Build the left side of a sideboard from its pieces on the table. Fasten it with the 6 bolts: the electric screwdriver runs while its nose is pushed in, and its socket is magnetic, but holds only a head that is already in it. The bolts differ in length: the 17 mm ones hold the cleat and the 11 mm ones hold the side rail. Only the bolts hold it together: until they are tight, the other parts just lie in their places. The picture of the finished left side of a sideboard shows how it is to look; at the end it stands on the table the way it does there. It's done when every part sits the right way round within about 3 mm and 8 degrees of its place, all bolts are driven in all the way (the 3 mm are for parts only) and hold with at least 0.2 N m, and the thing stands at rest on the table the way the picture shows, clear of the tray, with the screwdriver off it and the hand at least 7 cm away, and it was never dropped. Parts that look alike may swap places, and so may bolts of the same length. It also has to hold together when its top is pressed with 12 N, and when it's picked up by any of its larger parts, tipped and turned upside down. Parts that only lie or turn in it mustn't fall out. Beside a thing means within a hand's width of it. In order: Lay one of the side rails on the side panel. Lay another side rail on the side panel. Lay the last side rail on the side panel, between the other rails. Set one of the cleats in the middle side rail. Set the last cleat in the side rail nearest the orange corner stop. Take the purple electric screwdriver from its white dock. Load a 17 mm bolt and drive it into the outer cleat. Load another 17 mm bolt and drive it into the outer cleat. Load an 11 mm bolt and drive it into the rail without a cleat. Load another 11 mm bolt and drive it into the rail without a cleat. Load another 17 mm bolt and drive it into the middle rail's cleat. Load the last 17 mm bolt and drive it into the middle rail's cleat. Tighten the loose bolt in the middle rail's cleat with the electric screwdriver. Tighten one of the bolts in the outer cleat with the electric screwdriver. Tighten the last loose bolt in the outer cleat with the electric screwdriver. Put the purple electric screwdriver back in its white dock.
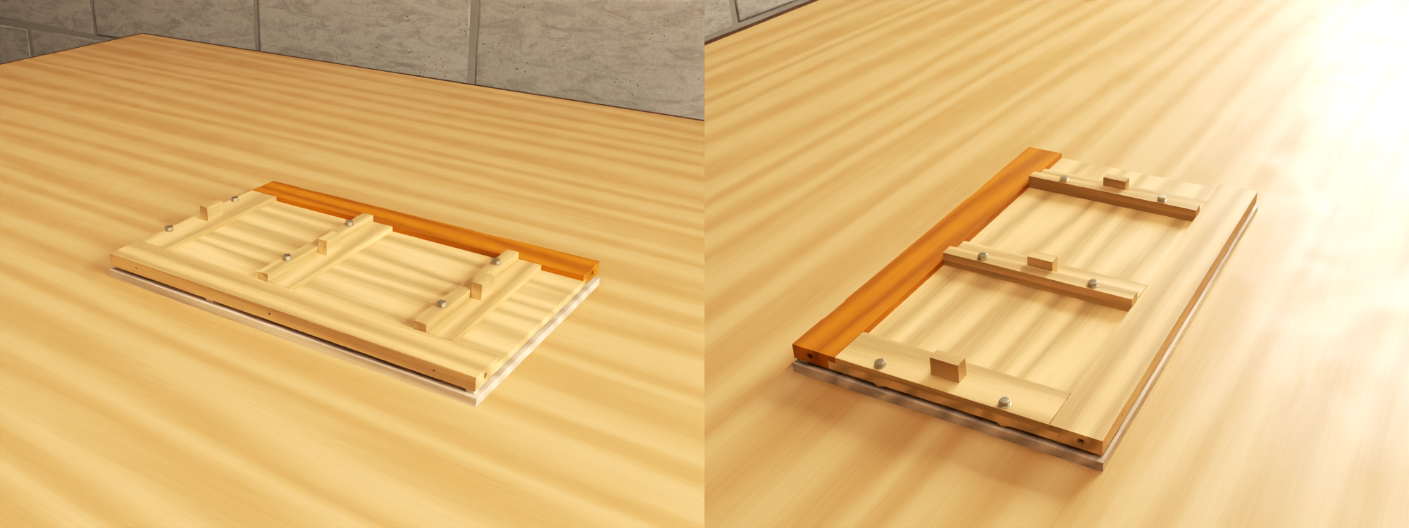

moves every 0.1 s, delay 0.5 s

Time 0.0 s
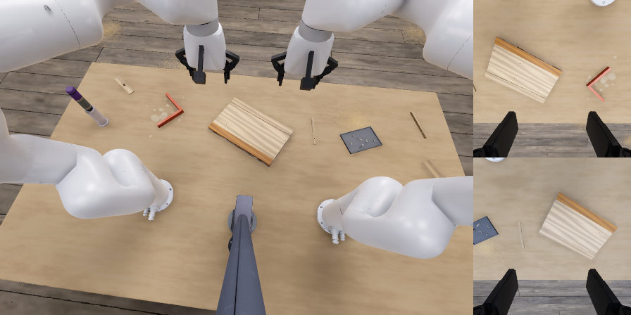C566 R540618361500600500401500512089e597555270 L477618366500600500401500512089e404556288

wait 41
R498502503499501500460 L495502500500500500460
R493506509498504500460 L487504501500499500460
R488510514496510501460 L475508503500494500460
R484512517493518502460 L465512503500487500460
R483513518490524503460 L459515503500481500460
R482514519489526505460 L460514503500476500460
R482514519489527506500 L464512503500473500460
R483513520490527507500 L466512503500471500467
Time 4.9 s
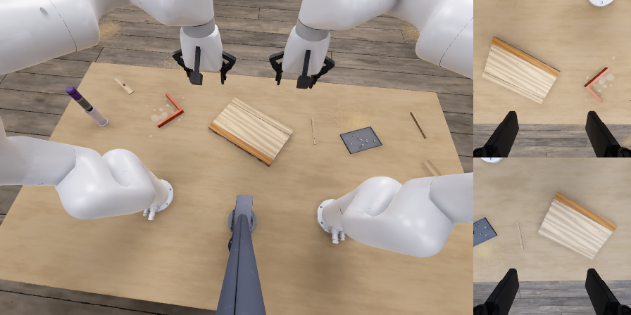C566 R537621364499600496402500521074e592554274 L470621367500600500400500506075e401557286

R482514519490527508500 L465512503500469500500
R483513521492527509500 L466512502500470500500
R481513521493527510500 L465512502500470501500
R481513520494527510500 L466513502500470501500
